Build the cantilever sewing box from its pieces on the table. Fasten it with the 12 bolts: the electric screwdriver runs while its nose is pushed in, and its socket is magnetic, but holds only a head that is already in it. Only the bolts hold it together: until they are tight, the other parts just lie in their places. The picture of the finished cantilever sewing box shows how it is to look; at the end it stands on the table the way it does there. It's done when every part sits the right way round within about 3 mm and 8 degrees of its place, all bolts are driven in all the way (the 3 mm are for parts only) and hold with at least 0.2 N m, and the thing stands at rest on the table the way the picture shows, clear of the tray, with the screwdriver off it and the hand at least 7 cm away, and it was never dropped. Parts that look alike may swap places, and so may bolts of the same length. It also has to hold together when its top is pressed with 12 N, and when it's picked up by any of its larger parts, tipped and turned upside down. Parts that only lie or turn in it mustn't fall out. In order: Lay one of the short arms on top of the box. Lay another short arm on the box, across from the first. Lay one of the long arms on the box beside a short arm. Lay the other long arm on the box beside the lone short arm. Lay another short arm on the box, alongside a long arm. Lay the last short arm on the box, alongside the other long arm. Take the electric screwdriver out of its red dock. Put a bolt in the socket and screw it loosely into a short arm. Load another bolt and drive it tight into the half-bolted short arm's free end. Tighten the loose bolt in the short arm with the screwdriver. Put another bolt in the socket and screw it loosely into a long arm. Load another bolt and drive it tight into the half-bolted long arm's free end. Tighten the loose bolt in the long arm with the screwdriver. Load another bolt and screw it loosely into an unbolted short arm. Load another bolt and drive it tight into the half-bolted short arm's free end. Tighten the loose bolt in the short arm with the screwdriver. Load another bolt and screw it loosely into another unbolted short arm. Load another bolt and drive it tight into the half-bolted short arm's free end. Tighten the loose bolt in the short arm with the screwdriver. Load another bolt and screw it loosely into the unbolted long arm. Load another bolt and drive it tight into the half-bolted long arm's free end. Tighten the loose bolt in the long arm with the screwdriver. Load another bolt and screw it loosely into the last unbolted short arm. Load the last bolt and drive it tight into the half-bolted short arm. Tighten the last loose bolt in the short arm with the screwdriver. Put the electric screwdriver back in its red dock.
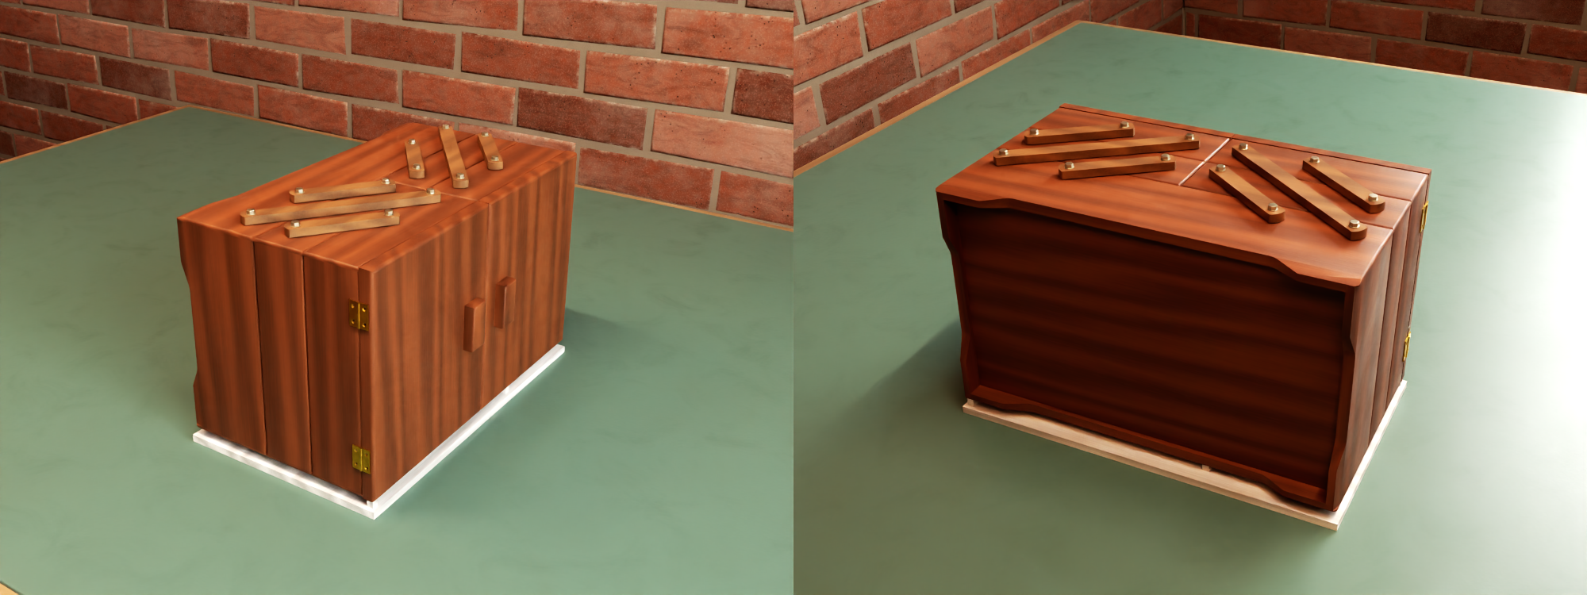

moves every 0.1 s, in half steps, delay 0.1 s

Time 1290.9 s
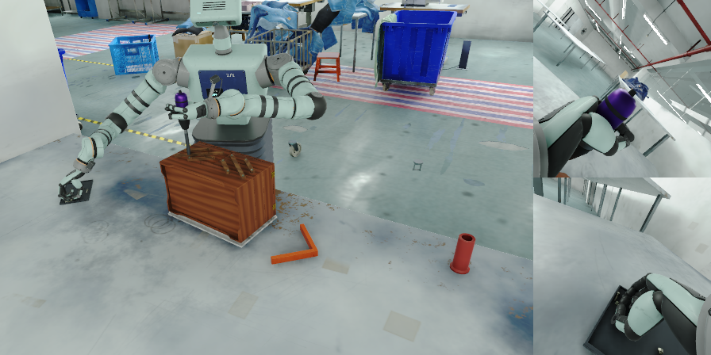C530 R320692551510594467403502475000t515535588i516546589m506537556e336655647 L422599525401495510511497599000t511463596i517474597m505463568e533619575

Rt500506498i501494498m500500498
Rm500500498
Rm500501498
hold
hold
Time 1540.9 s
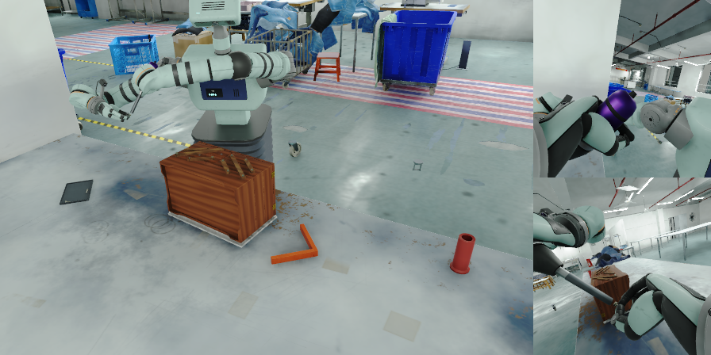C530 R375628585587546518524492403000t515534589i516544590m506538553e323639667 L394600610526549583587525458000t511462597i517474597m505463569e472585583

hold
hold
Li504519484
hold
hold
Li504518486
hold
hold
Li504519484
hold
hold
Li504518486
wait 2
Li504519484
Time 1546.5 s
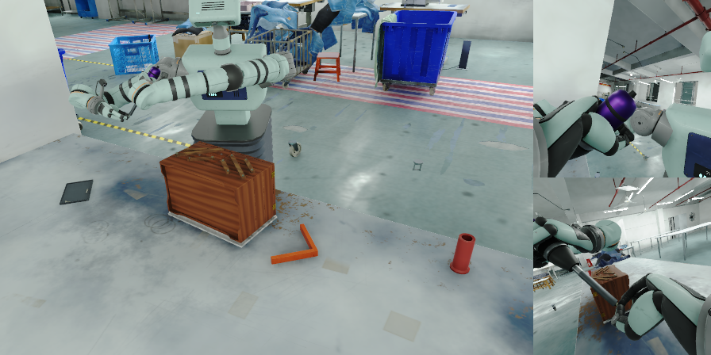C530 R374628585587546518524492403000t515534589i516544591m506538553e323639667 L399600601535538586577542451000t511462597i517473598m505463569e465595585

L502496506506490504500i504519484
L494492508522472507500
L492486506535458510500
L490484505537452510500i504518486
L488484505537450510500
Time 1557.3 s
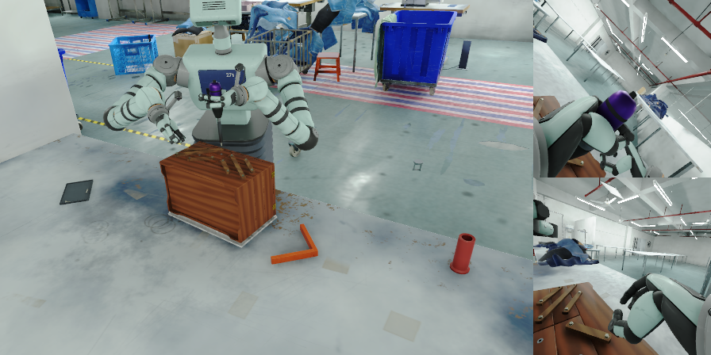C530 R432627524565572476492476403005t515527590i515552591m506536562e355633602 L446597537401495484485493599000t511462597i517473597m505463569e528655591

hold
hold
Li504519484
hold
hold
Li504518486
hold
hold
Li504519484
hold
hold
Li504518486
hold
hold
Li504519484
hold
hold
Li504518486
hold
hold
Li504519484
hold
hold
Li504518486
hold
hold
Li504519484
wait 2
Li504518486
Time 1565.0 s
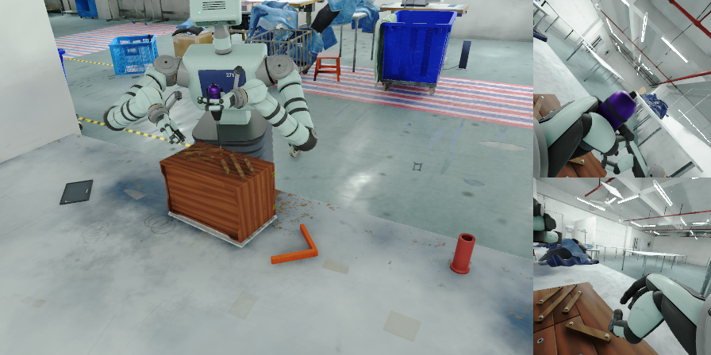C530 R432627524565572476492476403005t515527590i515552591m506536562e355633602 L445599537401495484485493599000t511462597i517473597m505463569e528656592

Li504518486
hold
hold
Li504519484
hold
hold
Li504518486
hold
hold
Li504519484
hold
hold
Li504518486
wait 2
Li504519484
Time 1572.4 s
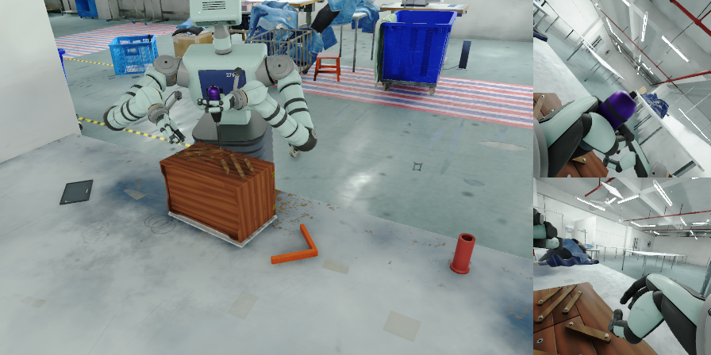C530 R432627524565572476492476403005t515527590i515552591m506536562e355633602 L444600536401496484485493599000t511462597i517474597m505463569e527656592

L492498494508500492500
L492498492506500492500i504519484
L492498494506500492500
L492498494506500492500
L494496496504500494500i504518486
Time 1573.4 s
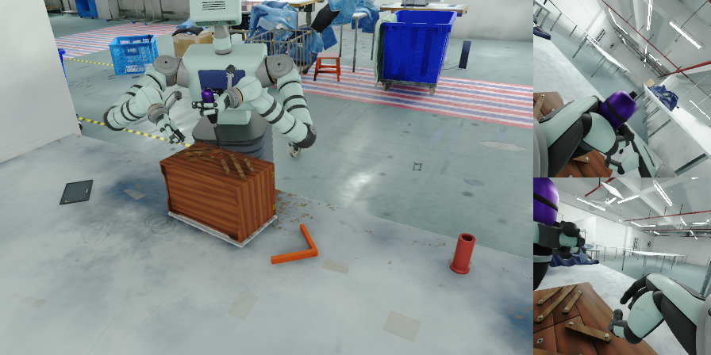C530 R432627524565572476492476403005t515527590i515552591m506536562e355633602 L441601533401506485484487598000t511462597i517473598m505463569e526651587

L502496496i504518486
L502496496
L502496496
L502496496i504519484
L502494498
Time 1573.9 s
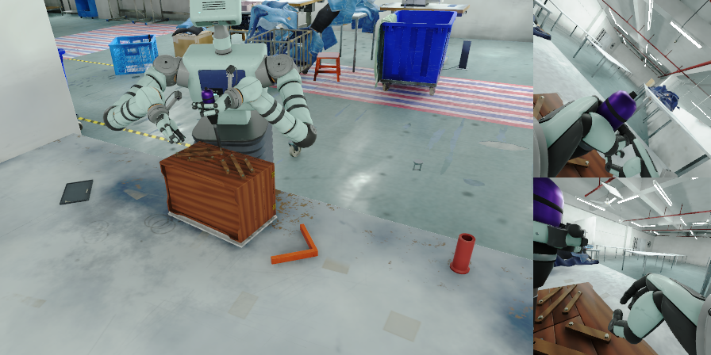C530 R432627524565572476492476403005t515527590i515552591m506536562e355633602 L441601531401506485484487598000t511462596i517473598m505463569e526650587

L500494500
L500496500i504518486
hold
hold
Li504519484
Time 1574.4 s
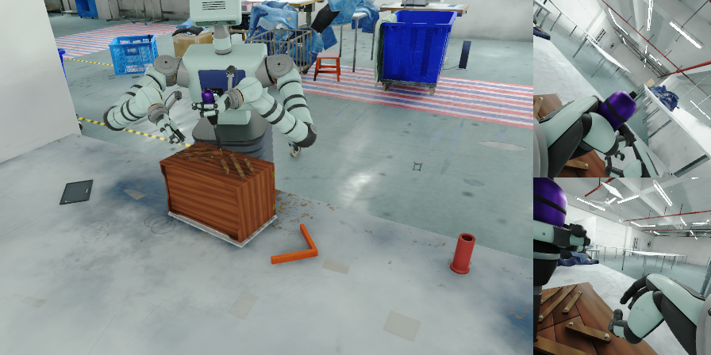C530 R432627524565572476492476403005t515527590i515552591m506536562e355633602 L442601530401506485484487598000t511462597i517473598m505463569e526650587

hold
hold
Li504518486
hold
hold
Li504519484
hold
hold
Li504518486
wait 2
Li504519484
hold
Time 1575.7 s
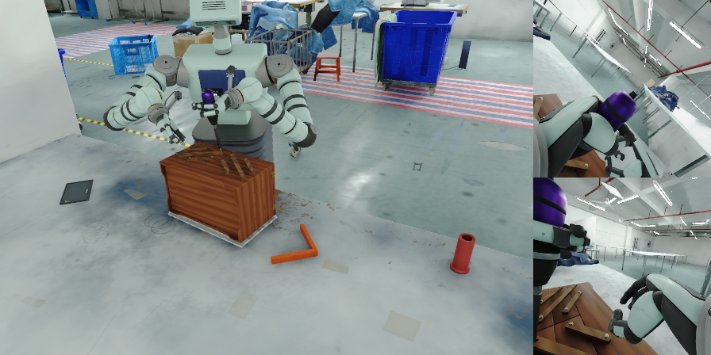C530 R432627524565572476492476403005t515527590i515552591m506536562e355633602 L442601530401506485484487598000t511462597i517473598m505463569e526650587

hold
Li504518486
hold
hold
Li504519484
hold
hold
Li504518486
hold
hold
Li504519484
hold
hold
Li504518486
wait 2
Li504519484
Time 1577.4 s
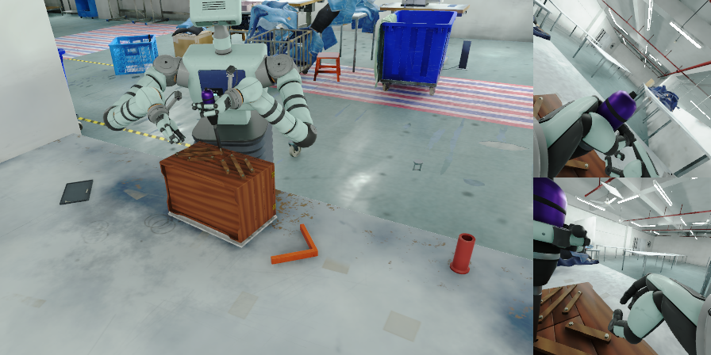C530 R432627524565572476492476403005t515527590i515552591m506536562e355633602 L442601530401506485484487598000t511462597i517473597m505463569e526650587

hold
hold
Li504518486
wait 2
L500494504i504519484
L500492504
L500488504
L502486506498500500500i504518486
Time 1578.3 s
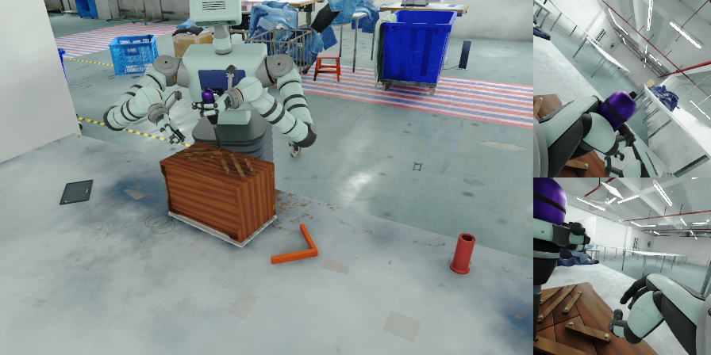C530 R432627524565572476492476403005t515527590i515552591m506536562e355633602 L442600530401506485484487598000t511462597i517474597m505463569e526649586

L506486506496500504500
L510488505494500506500
L512488505492500506500i504519484
L512488505492500508500
L510488505494500508500
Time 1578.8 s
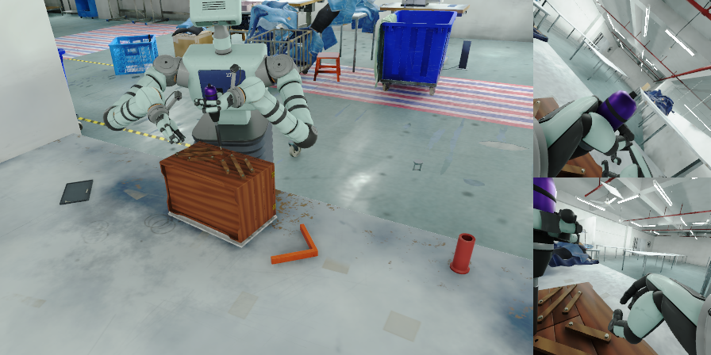C530 R432627524565572476492476403005t515527590i515552591m506536562e355633602 L444597531401499484485492598000t511462597i517473597m505463569e527652588

L508490506494500506500i504518486
L506492504
hold
L502496504500500500500i504519484
hold
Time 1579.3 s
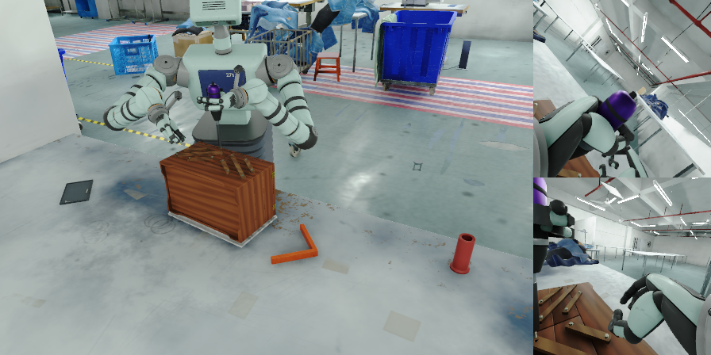C530 R432627524565572476492476403005t515527590i515552591m506536562e355633602 L446596531401495485485493599000t511462597i517473598m505463569e528653590

hold
Li504518486
hold
hold
Li504519484
hold
hold
Li504518486
hold
hold
Li504519484
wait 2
Li504518486
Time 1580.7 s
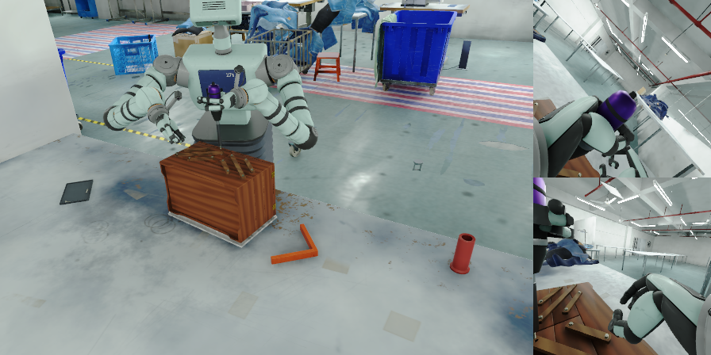C530 R432627524565572476492476403005t515527590i515552591m506536562e355633602 L446597531401495485485493599000t511462597i517473597m505463569e528653590

hold
hold
Li504519484
hold
hold
Li504518486
hold
hold
Li504519484
hold
hold
Li504518486
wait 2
Li504519484
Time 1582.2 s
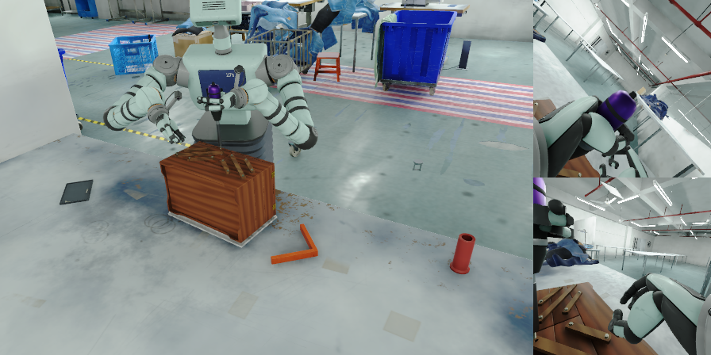C530 R432627524565572476492476403005t515527590i515552591m506536562e355633602 L446597531401495485485493599000t511462596i517473598m505463569e528653590

hold
hold
Li504518486
hold
hold
Li504519484
hold
hold
Li504518486
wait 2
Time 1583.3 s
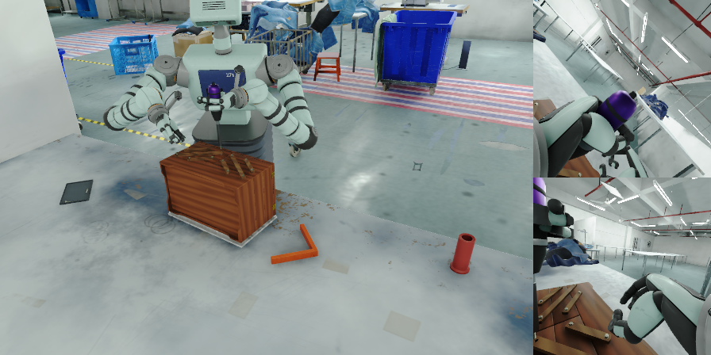C530 R432627524565572476492476403005t515527590i515552591m506536562e355633602 L446597531401495485485493599000t511462596i517473598m505463569e528653590

Li504519484
hold
hold
Li504518486
hold
hold
Li504519484
hold
hold
Li504518486
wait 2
Li504519484
hold
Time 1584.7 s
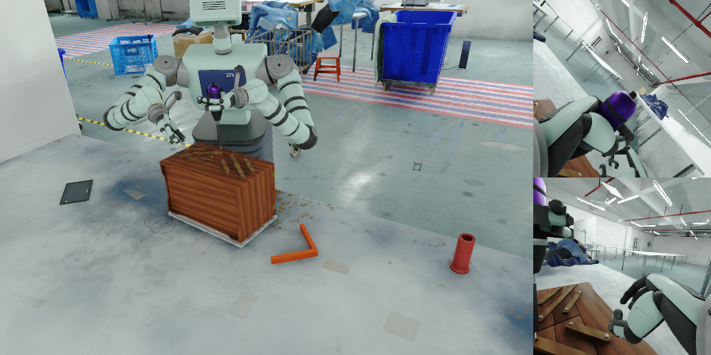C530 R432627524565572476492476403005t515527590i515552591m506536562e355633602 L446597531401495485485493599000t511462597i517473598m505463569e528653590

hold
Li504518486
hold
hold
Li504519484
hold
hold
Li504518486
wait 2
Li504519484
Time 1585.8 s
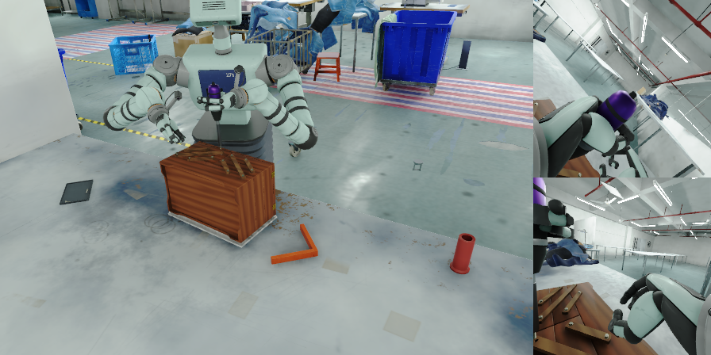C530 R432627524565572476492476403005t515527590i515552591m506536562e355633602 L446597531401495485485493599000t511462596i517473598m505463569e528653590

hold
hold
Li504518486
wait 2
Li504519484
L500500502
L500502500
L500502500i504518486
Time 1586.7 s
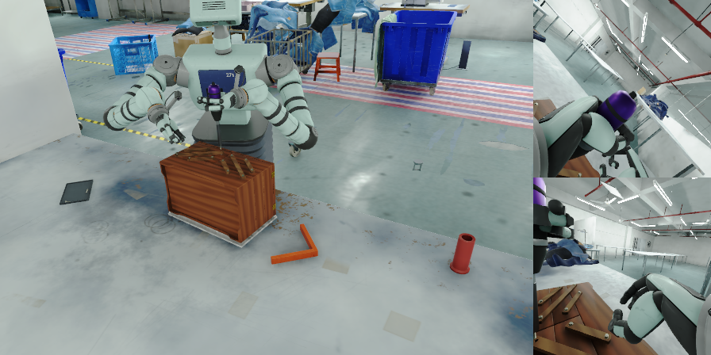C530 R432627524565572476492476403005t515527590i515552591m506536562e355633602 L446597531401495484485493599000t511462597i517474597m505463569e528654590

L500502502
hold
L500498504i504519484
L500498504
L500498504
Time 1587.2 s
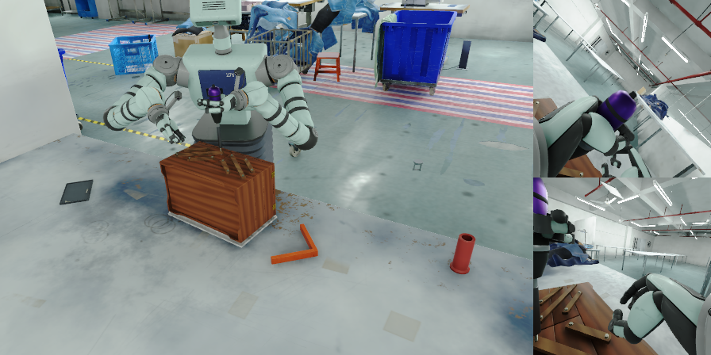C530 R432627524565572476492476403005t515527590i515552591m506536562e355633602 L446598531401495485485493599000t511462597i517473598m505463569e528654591

Li504518486
L502496502
hold
Li504519484
hold
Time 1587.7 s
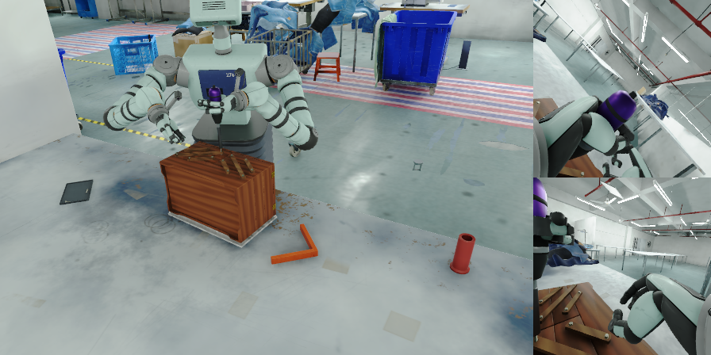C530 R432627524565572476492476403005t515527590i515552591m506536562e355633602 L446599531401494485485493599000t511462597i517473598m505463569e528654591

hold
Li504518486
hold
hold
Li504519484
hold
hold
Li504518486
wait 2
Li504519484
hold
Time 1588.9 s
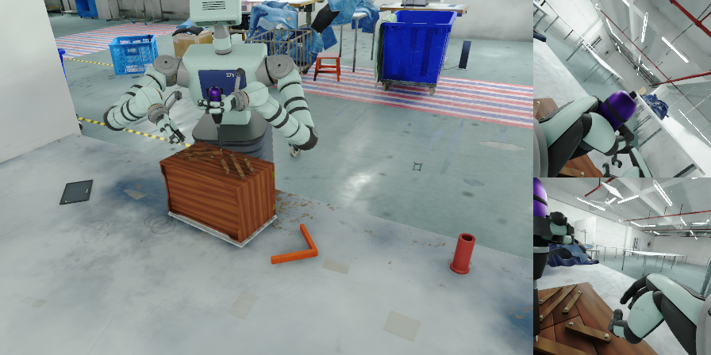C530 R432627524565572476492476403005t515527590i515552591m506536562e355633602 L446599531401495485485493599000t511462597i517474597m505463569e528654591

hold
Li504518486
L498498504
hold
L500496502i504519484
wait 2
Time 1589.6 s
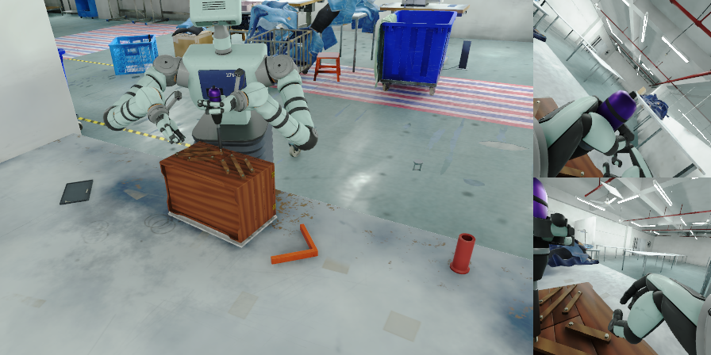C530 R432627524565572476492476403005t515527590i515552591m506536562e355633602 L446599531401495485485493599000t511462597i517474597m505463569e528655591

Li504518486
hold
hold
Li504519484
hold
hold
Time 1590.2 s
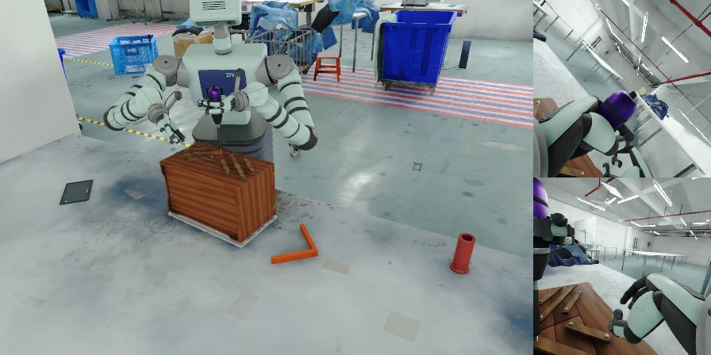C530 R432627524565572476492476403005t515527590i515552591m506536562e355633602 L446599531401495485485493599000t511462597i517473597m505463569e528655591

Li504518486
hold
hold
Li504519484
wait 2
Li504518486
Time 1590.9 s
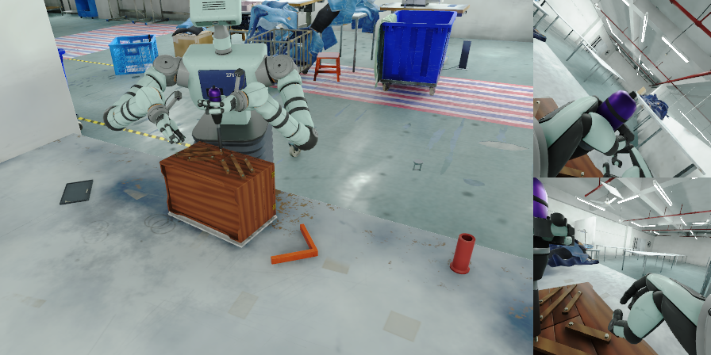C530 R432627524565572476492476403005t515527590i515552591m506536562e355633602 L446599531401494485485493599000t511462597i517473597m505463569e528655591

L500498504
hold
Li504519484
L500496502
hold
Li504518486
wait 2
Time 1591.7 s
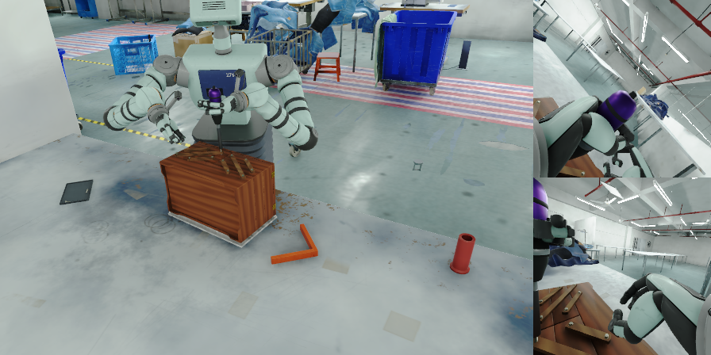C530 R432627524565572476492476403005t515527590i515552591m506536562e355633602 L446599531401494485485493599000t511462596i517473598m505463569e528655591

Li504519484
hold
hold
Li504518486
hold
hold
Li504519484
hold
hold
Li504518486
hold
hold
Li504519484
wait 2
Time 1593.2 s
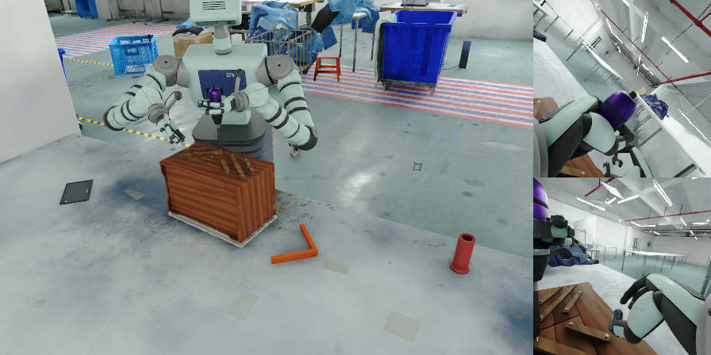C530 R432627524565572476492476403005t515527590i515552591m506536562e355633602 L446599531401494485485493599000t511462597i517474597m505463569e528655591

Li504518486
hold
hold
Li504519484
hold
hold
Li504518486
hold
hold
Li504519484
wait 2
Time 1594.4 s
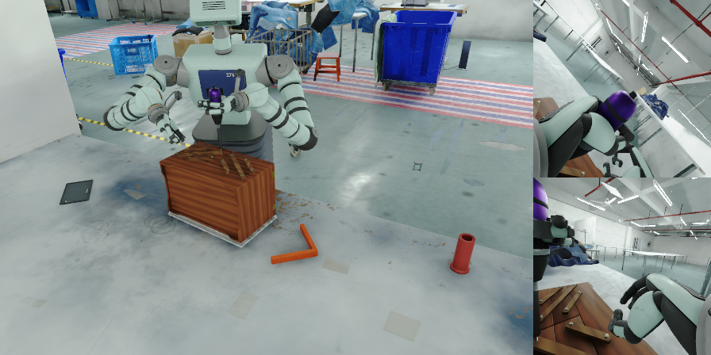C530 R432627524565572476492476403005t515527590i515552591m506536562e355633602 L446599531401495485485493599000t511462597i517474597m505463569e528655591

Li504518486
hold
hold
Li504519484
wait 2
Li504518486
hold
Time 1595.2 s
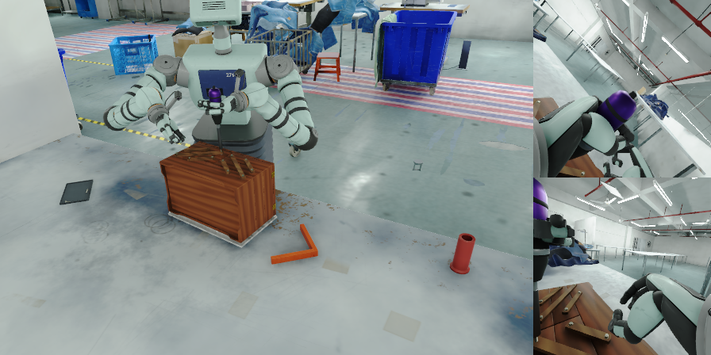C530 R432627524565572476492476403005t515527590i515552591m506536562e355633602 L446599531401494485485493599000t511462597i517473598m505463569e528655591

hold
Li504519484
hold
L500496502
L500498500i504518486
L498498498
L498498498
L498498502i504519484
L500500502
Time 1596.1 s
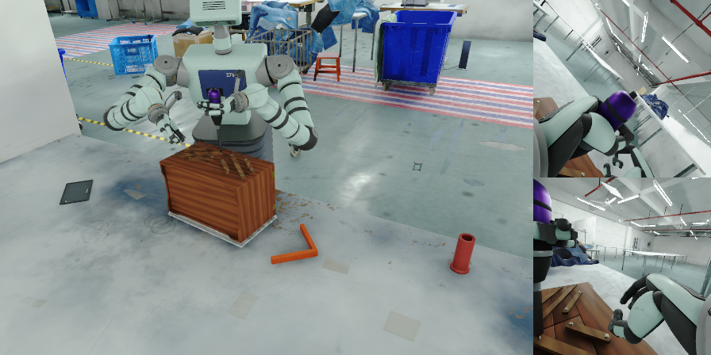C530 R432627524565572476492476403005t515527590i515552591m506536562e355633602 L446600530401495485485493599000t511462596i517473598m505463569e528655591

L500502502
L500502502i504518486
L504500500
L508500498e512498499
L508502498i504519484
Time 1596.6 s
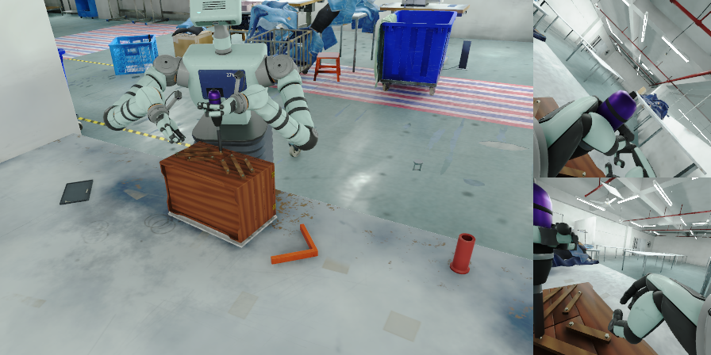C530 R432627524565572476492476403005t515527590i515552591m506536562e355633602 L446600530401495485485494599000t511462596i517473598m505463569e529655591

L506502498
hold
Li504518486
L496498504
L492498506
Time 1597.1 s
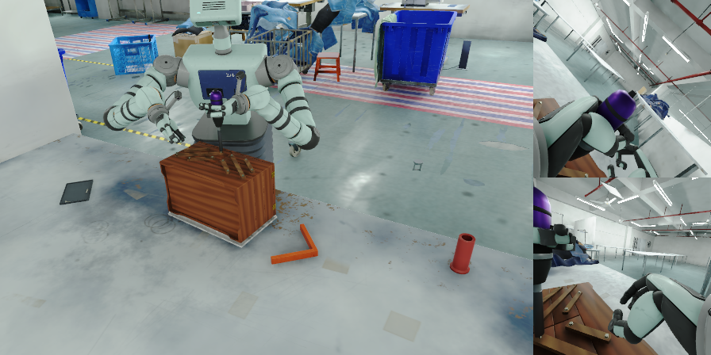C530 R431627524565572476492476403005t515527590i515552591m506536562e355633602 L447601529401495484485493599000t511462597i517473598m505463569e529655591

Li504519484
hold
hold
Li504518486
hold
hold
Li504519484
hold
hold
Li504518486
hold
hold
Li504519484
hold
hold
Li504518486
hold
hold
Li504519484
hold
hold
Li504518486
hold
hold
Li504519484
hold
hold
Li504518486
hold
hold
Li504519484
hold
hold
Li504518486
hold
hold
Li504519484
hold
hold
Li504518486
hold
hold
Li504519484
hold
hold
Li504518486
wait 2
Li504519484
hold
L500502502
L500504504i504518486
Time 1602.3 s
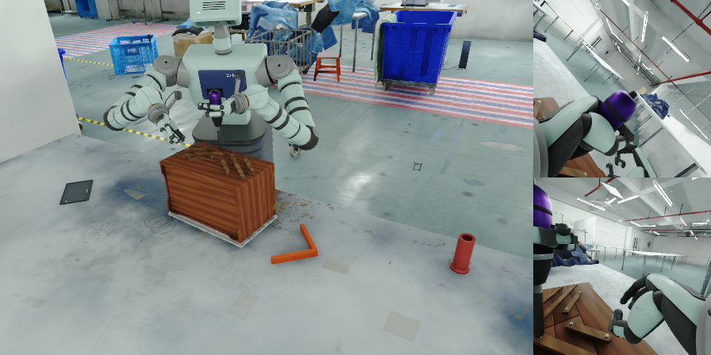C530 R432627524565572476492476403005t515527590i515552591m506536562e355633602 L446601530401495485485494599000t511462597i517474597m505463569e529655591

L500504504
L500504502
Li504519484
hold
hold
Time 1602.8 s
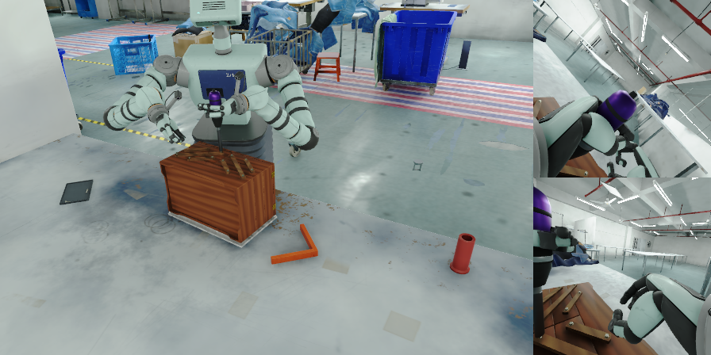C530 R432627524565572476492476403005t515527590i515552591m506536562e355633602 L446601530401496485485494599000t511462597i517473598m505463569e529655591

Li504518486
hold
L500502502
Li504519484
hold
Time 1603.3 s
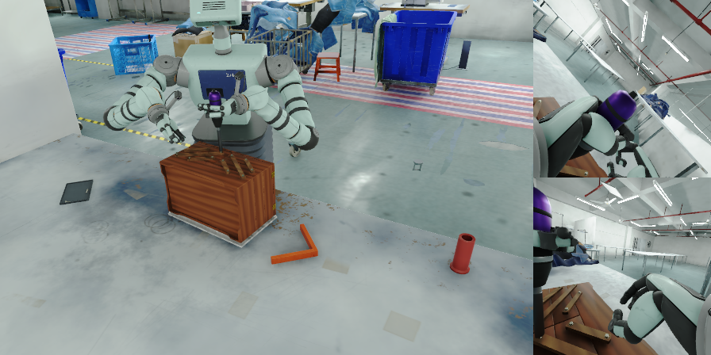C530 R432627524565572476492476403005t515527590i515552591m506536562e355633602 L446601530401496485485494599000t511462596i517473598m505463569e529655591

hold
Li504518486
hold
hold
Li504519484
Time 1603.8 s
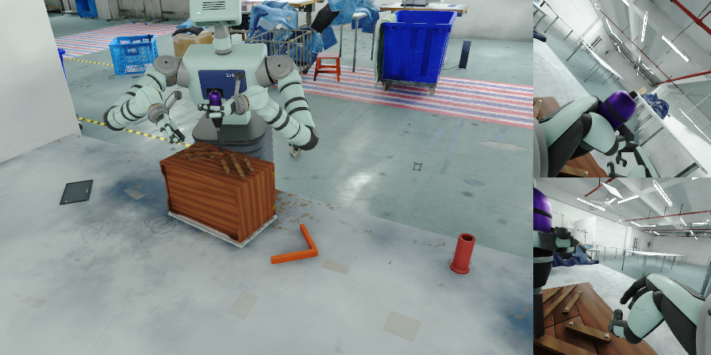C530 R432627524565572476492476403005t515527590i515552591m506536562e355633602 L446602530401496485485494599000t511462596i517473598m505463569e529655592

hold
hold
Li504518486
L500504502
L500506502
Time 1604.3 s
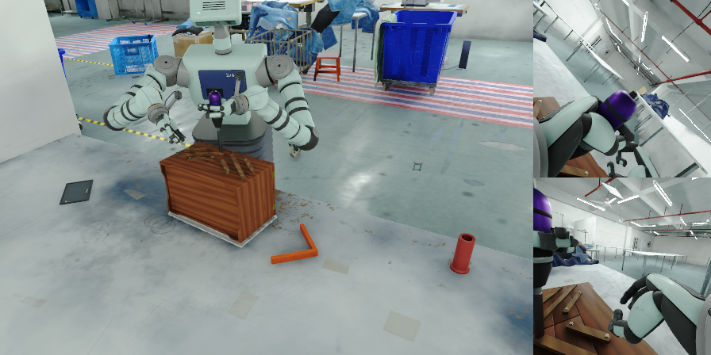C530 R432627524565572476492476403005t515527590i515552591m506536562e355633602 L446602530401496485485494599000t511462597i517473598m505463569e529655592

Li504519484
hold
hold
Li504518486
hold
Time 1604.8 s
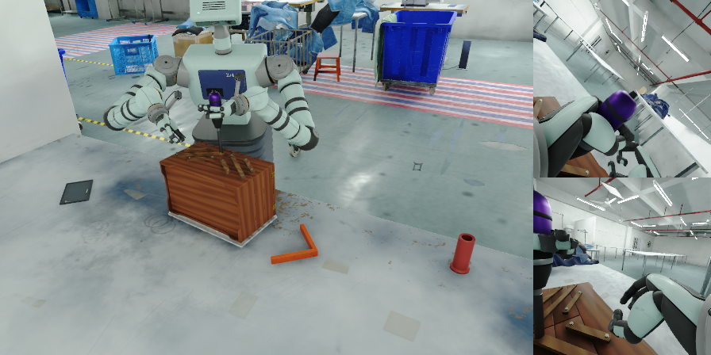C530 R432627524565572476492476403005t515527590i515552591m506536562e355633602 L446602530401496485485494599000t511462597i517474597m505463569e529656592

L500502500
Li504519484
hold
L500502502
Li504518486
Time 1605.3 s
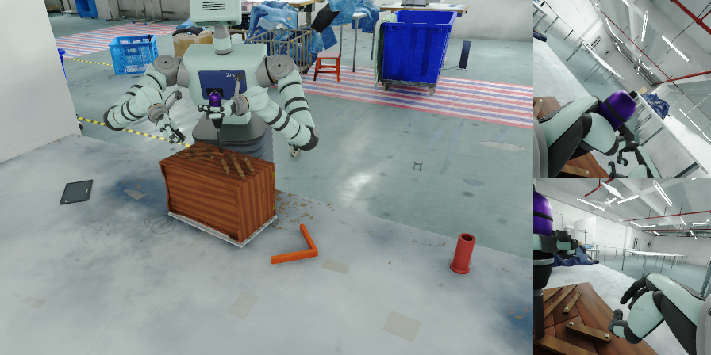C530 R432627524565572476492476403005t515527590i515552591m506536562e355633602 L446602530401496484485494599000t511462597i517474597m505463569e529656592

L500504502
hold
Li504519484
L502502502
hold
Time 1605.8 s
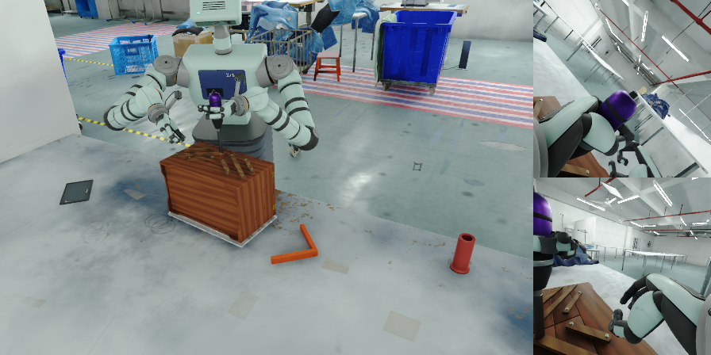C530 R432627524565572476492476403005t515527590i515552591m506536562e355633602 L446602530401496485485494599000t511462597i517473598m505463569e529656592

Li504518486
L500504500
hold
Li504519484
hold
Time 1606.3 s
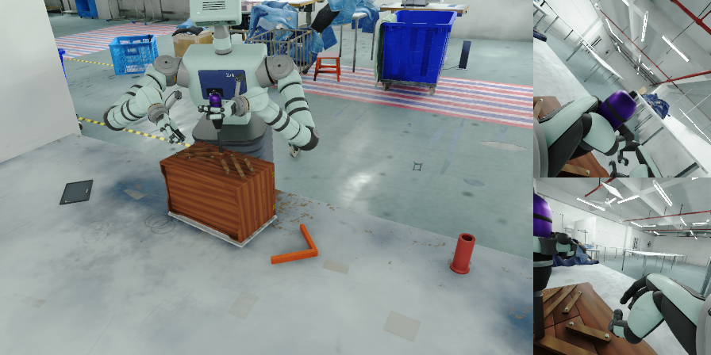C530 R432627524565572476492476403005t515527590i515552591m506536562e355633602 L446603530401496485485494599000t511462596i517473598m505463569e529656592

hold
L500504502i504518486
hold
hold
Li504519484
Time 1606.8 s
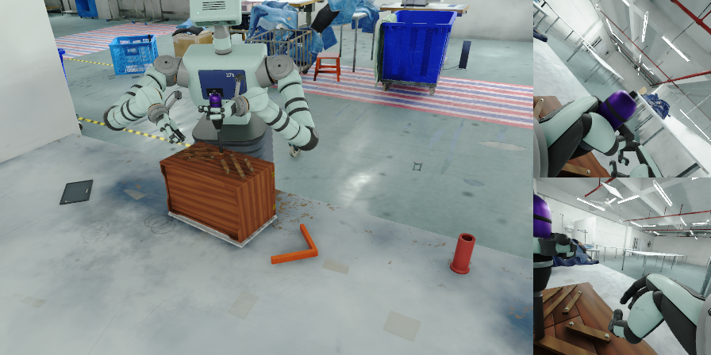C530 R432627524565572476492476403005t515527590i515552591m506536562e355633602 L446603530401496484485494599000t511462596i517473598m505463569e529656592

hold
L500504502
Li504518486
hold
hold
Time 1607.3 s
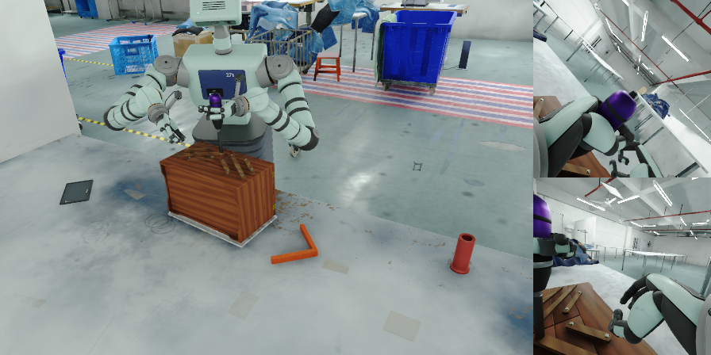C530 R432627524565572476492476403005t515527590i515552591m506536562e355633602 L446603530401496485485494599000t511462597i517473598m505463569e529656592

Li504519484
hold
hold
Li504518486
hold
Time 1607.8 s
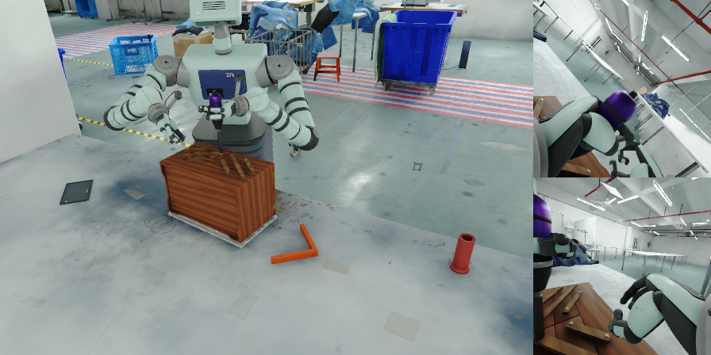C530 R432627524565572476492476403005t515527590i515552591m506536562e355633602 L446603530401496485485494599000t511462597i517474597m505463569e529656592

hold
Li504519484
hold
hold
Li504518486
